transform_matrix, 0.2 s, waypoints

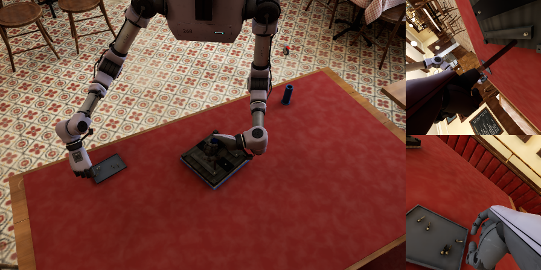R 461 -458 39, 0 0 -100, 84 54 0, 5, tips 15 32 108, 22 60 110, 5 43 74, -11 40 66, -27 38 59. L 459 35 207, 76 -64 -11, 65 74 17, 0, tips 35 -64 103, 21 -38 67, 5 -38 67, -11 -33 63, -26 -31 60. Base. Camera 1161 96 1205, -63 -6 -77, -9 100 0
right matrix: -0.537 0.844 -0.001 0.461 0.844 0.537 -0.003 -0.458 -0.001 -0.002 -1.000 0.039; gripper: 0.005; thumb: 0.015 0.032 0.108; index: 0.022 0.060 0.110; middle: 0.005 0.043 0.074; ring: -0.011 0.040 0.066; little: -0.027 0.038 0.059
left matrix: 0.028 0.647 0.762 0.459 0.197 0.744 -0.639 0.035 -0.980 0.168 -0.107 0.207; gripper: 0.000; thumb: 0.035 -0.064 0.103; index: 0.021 -0.038 0.067; middle: 0.005 -0.038 0.067; ring: -0.011 -0.033 0.063; little: -0.026 -0.031 0.060
base: 0.000 0.000 0.000

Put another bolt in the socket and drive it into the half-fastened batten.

right matrix: -0.587 0.810 -0.001 0.458 0.810 0.587 -0.003 -0.453 -0.002 -0.002 -1.000 0.025; index: 0.022 0.061 0.109; middle: 0.005 0.043 0.075
left matrix: 0.024 0.648 0.761 0.459 0.200 0.743 -0.639 0.034 -0.980 0.168 -0.111 0.206; thumb: 0.034 -0.064 0.102; index: 0.021 -0.044 0.058; middle: 0.007 -0.045 0.055; ring: -0.011 -0.040 0.054; little: -0.027 -0.041 0.048
